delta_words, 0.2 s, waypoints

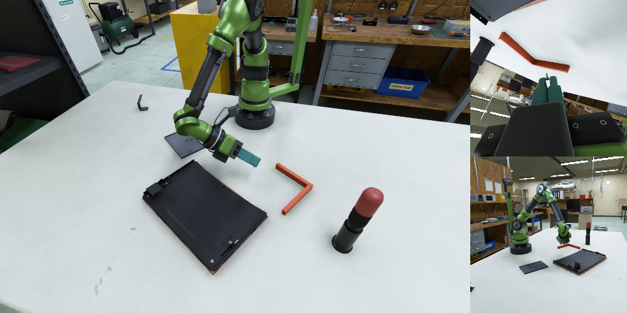R 43 460 466, 80 60 -4, -34 50 80, 6. Camera 542, -2 69 73, 100 2 0

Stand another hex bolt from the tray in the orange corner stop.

R right 45 down 4 near 21 tipaway 13 cw 1 tipright 8 close 1
